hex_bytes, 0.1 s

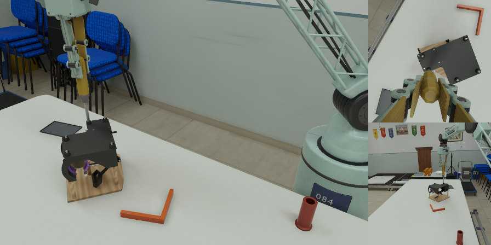R -319 333 918, 1 100 -2, -18 -2 -98, 31. Base. Camera 1461, 1 49 87, 100 -2 0

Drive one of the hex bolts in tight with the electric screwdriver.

800803804800800800FFF800800800
